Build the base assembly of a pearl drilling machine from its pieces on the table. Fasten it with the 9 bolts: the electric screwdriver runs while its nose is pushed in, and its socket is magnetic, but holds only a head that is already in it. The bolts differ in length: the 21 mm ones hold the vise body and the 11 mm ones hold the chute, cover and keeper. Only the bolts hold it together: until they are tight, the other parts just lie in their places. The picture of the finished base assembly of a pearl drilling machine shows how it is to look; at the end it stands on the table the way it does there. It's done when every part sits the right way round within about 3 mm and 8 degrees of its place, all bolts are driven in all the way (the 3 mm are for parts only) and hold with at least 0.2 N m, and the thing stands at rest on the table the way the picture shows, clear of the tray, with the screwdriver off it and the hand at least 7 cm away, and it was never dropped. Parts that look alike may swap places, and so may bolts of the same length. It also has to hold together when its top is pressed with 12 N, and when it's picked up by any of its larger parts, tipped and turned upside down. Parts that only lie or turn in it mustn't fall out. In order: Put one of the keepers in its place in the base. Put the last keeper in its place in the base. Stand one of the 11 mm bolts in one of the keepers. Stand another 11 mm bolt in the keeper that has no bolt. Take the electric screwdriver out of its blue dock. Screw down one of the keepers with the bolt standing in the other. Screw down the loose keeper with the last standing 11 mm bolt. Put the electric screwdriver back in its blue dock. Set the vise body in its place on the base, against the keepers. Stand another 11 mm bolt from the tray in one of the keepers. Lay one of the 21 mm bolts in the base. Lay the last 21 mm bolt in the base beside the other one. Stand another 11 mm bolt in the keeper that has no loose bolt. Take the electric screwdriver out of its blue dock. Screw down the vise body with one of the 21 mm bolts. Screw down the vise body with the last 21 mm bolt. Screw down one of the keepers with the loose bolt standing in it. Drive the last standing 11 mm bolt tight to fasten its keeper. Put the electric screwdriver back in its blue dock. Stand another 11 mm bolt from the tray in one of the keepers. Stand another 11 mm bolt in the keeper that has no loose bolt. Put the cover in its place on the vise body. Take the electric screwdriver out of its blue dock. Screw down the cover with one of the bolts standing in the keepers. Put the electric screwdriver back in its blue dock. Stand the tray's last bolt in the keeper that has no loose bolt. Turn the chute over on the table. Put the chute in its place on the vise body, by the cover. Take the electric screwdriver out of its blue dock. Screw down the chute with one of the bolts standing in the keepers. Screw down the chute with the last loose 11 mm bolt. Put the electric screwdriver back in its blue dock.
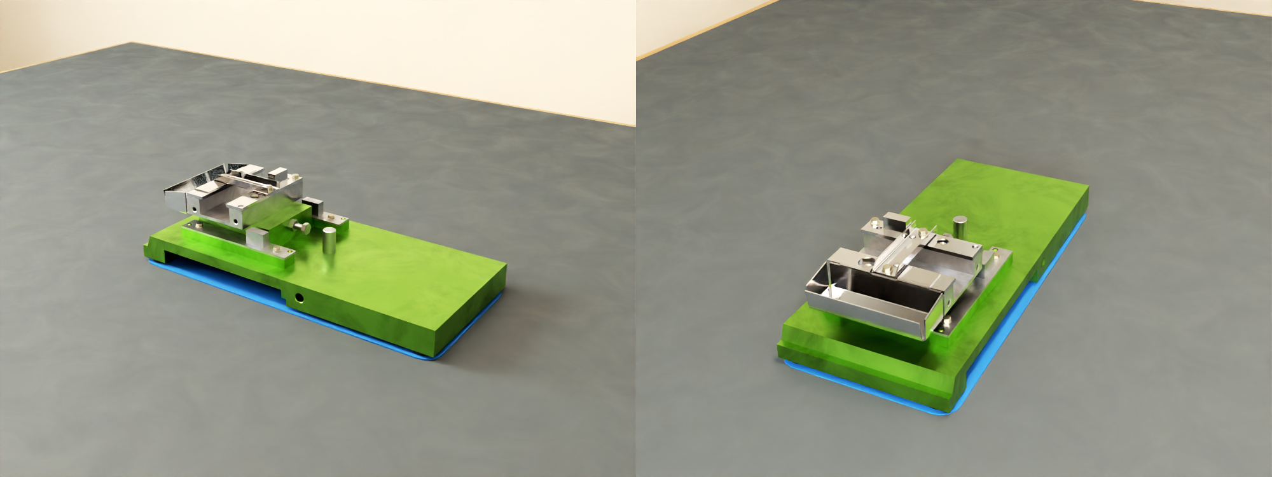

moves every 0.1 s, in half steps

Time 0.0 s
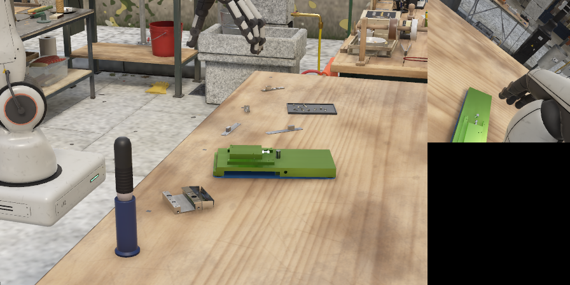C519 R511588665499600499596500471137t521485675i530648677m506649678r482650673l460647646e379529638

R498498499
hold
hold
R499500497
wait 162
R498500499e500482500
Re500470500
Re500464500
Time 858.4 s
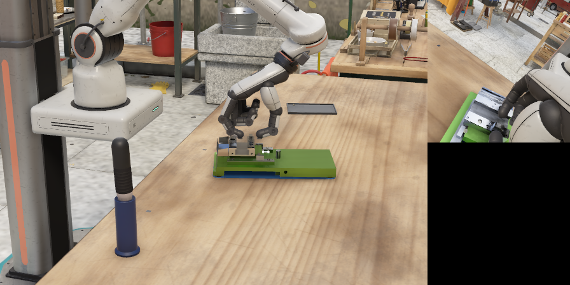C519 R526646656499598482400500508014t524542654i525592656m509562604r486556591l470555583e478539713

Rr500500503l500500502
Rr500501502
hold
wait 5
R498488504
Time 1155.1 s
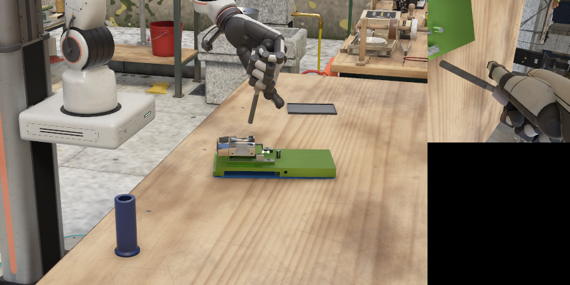C519 R526607617485554417597522496000t594635612i531553595m508551581r484550578l460559589e428515721

R482504497500540504500
R481504499501538503500
R482506501499538502500
R481508505498538504500
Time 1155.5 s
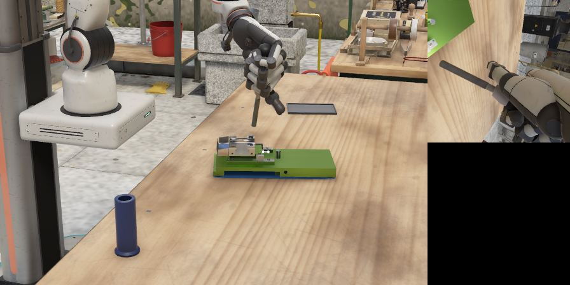C519 R521609616461553425592524469000t594635612i531553595m508551581r484550578l460559589e435516718

R482512507498538504500
R483512510498538504500
R486518513498540504500
R490526513498536506500
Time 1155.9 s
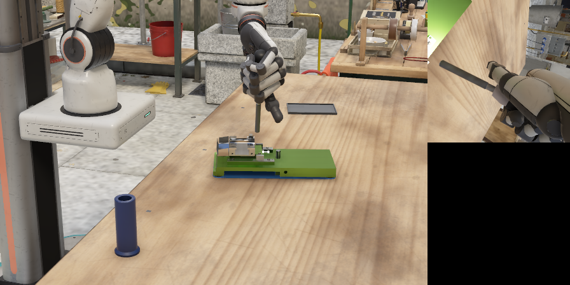C519 R516612619440551439579525443000t594635612i531553595m508551581r484550578l460559589e444519715

R499536508499526508500
R506540500501514507500
R507538499502506505500
R505526498501502503500
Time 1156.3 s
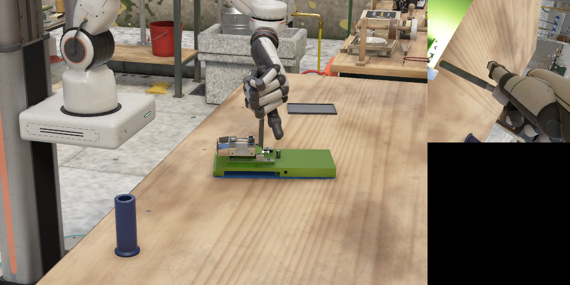C519 R516620620429548448569529434000t594635612i531553595m508551581r484550578l460559589e455524711

R503510499
hold
R497498501
hold
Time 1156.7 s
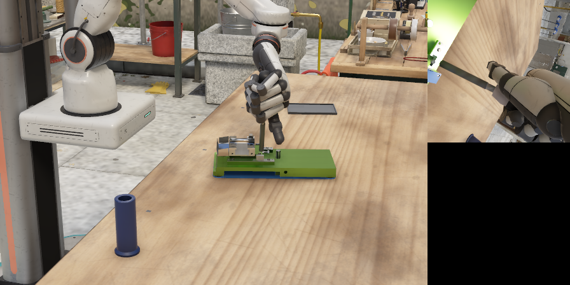C519 R516622620429547448569529433000t594635612i531553595m508551581r484550578l460559589e456525710

hold
hold
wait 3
R497496501502500496500
hold
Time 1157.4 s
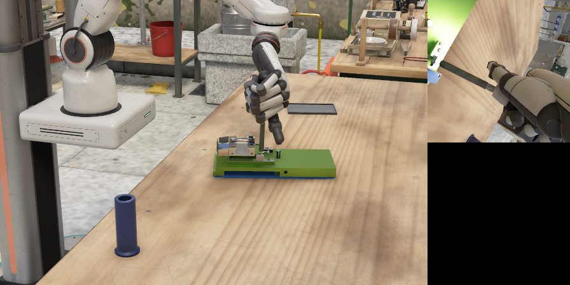C519 R516622620429548448569529434000t594635612i531553595m508551581r484550578l460559589e456525711

hold
R500498500
hold
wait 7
R497500503
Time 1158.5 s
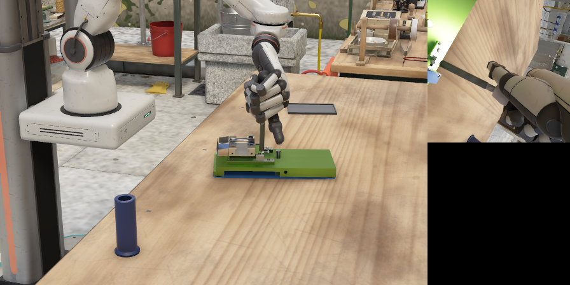C519 R516622620430548448569529434000t594635612i531553595m508551581r484550578l460559589e456525710

R493504506
R493506506
R495504502
R496504500
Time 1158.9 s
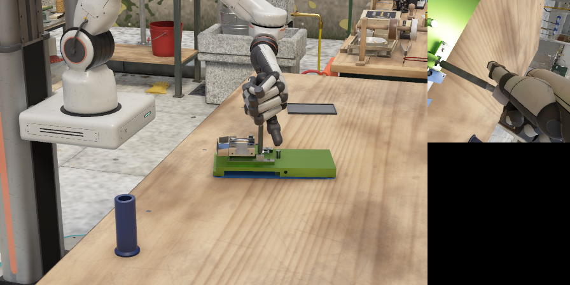C519 R515623621430548448569529434000t594635612i531553595m508551581r484550578l460559589e456524711

R497504497
R500502496
R500502496
R500504496
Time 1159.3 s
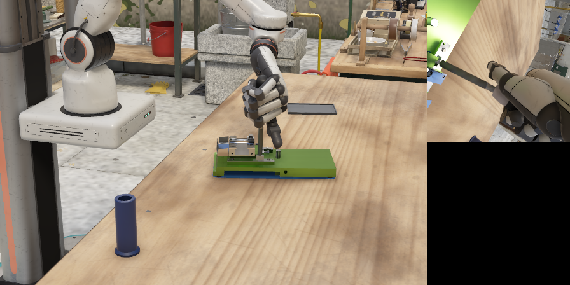C519 R515625620430548448569529434000t594635612i531553595m508551581r484550578l460559589e456525710

R499496502
R498496506r500501497
R498496504
hold
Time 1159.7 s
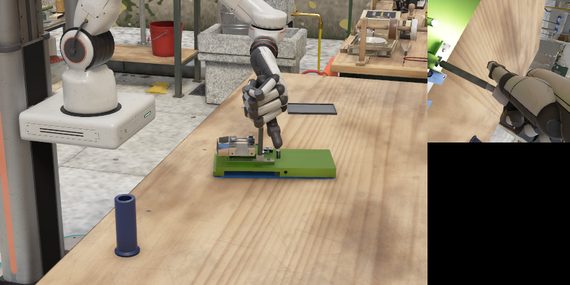C519 R515625620430549448569529434000t594635612i531552595m508551581r484550578l460559589e456525710

hold
Rl500500499
hold
hold
Rl500500498
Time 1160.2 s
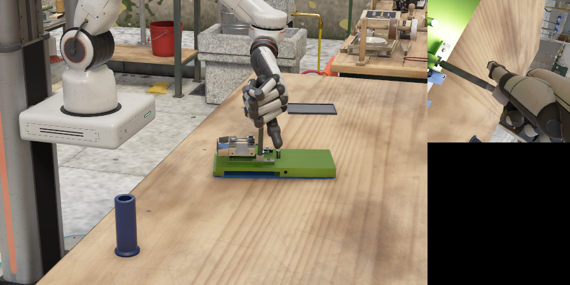C519 R515624620430548448569529434000t594635612i531552595m508551581r484550578l460558589e456525710

hold
hold
hold
hold
hold
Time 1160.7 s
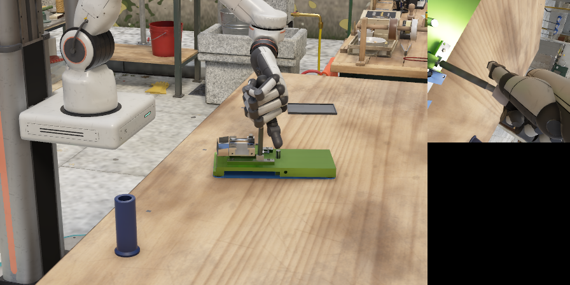C519 R515624620430548448569529434000t594635612i531552595m508551581r484550578l460558588e456525710

hold
hold
hold
hold
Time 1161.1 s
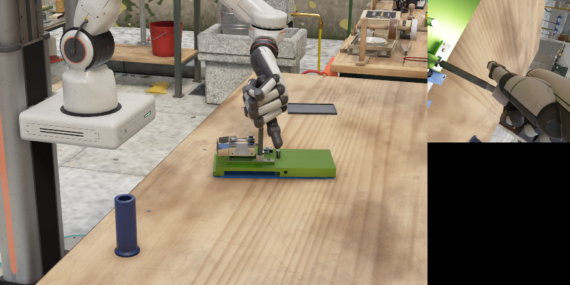C519 R515624620430548448569529434000t594635612i531552595m508551581r484550578l460558588e456525710

hold
R497498501500500500500
hold
R497500503
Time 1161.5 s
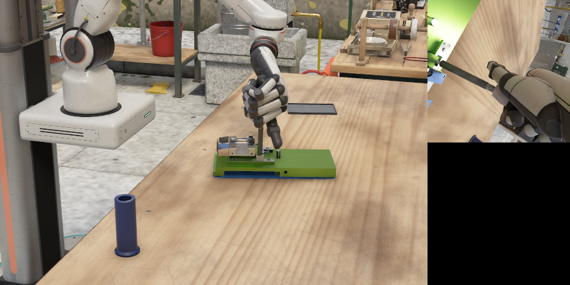C519 R515624620429548448569529434000t594635612i531552595m508551581r484550578l460558588e456525710

hold
R498498504
R500498504
R500498504
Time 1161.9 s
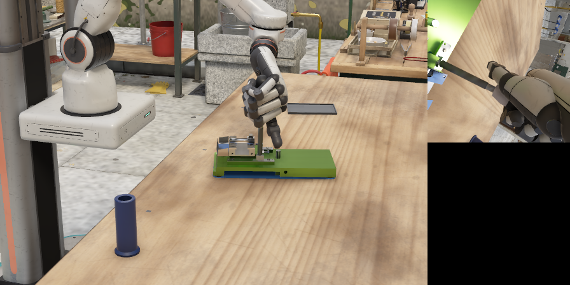C519 R515624621429548448569529434000t594635613i531552595m508551581r484550578l460558588e456525710

hold
R498498504
hold
R497498503
